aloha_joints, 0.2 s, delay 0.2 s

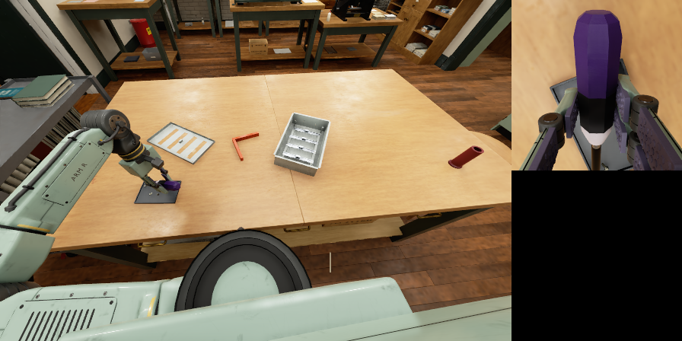R joints -92 90 85 108 -101 -97 -78, 581 262 830, -9 -14 -99, -87 49 1, 30. Torso joints 616. Base. Head -8 54. Camera 229 -10 1336, 58 -8 -81, -14 -99 0
[-1.609, 1.575, 1.476, 1.886, -1.763, -1.701, -1.353, 0.25, 0.616, 0.000, 0.000, 0.000, -0.138, 0.942]

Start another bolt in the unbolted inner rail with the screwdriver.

[-1.634, 1.579, 1.456, 1.952, -1.783, -1.709, -1.397, 0.00, 0.617, 0.000, 0.000, 0.000, -0.138, 0.941]
